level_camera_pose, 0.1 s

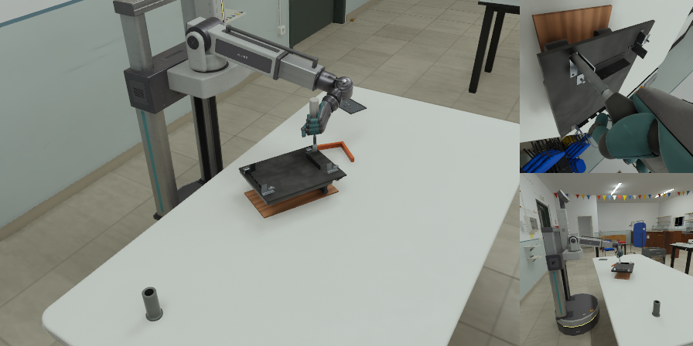R 99 908 1581, -97 20 -10, 17 42 -89, 0, tips 36 65 102, 19 31 74, 5 29 74, -8 26 69, -21 27 69. Base. Camera 1103, -3 57 82, 100 4 0
R525727645403520490517542411000t500500500i500500500m500500500r500500500l500500500 B500500500

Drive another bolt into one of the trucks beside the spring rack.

R525727645402519490517542411000t498506496i500499490m500500498r500503483l504500484
